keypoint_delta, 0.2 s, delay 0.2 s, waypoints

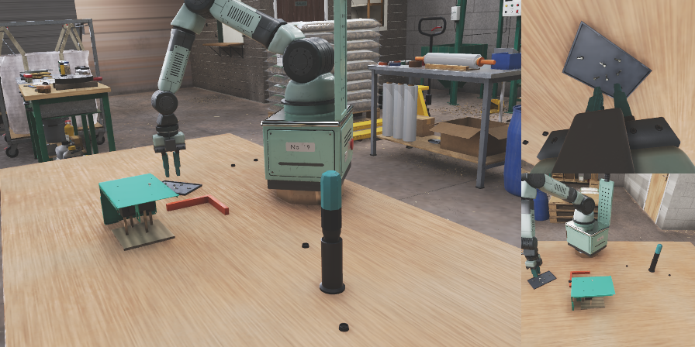R -303 432 1500, 1 100 0, -96 1 -28, 22. Camera 479, -2 29 96, 100 5 0

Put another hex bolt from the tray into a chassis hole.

R500521501500501499500501500
